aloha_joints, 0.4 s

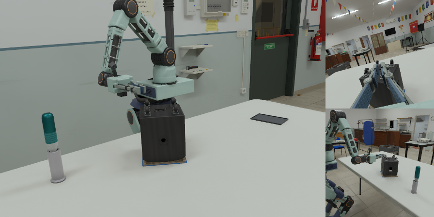R joints 76 40 3 117 104 82 -159, 428 -405 993, 100 0 -1, 0 -100 0, 10. Torso joints 279. Base. Camera 1320 -929 1216, -79 55 -28, 59 81 -5
[1.332, 0.702, 0.052, 2.050, 1.811, 1.429, -2.771, 0.07, 0.279, 0.000, 0.000, 0.000]

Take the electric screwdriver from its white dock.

[1.333, 0.707, 0.052, 2.046, 1.810, 1.431, -2.769, 0.07, 0.279, 0.000, -0.004, 0.000]
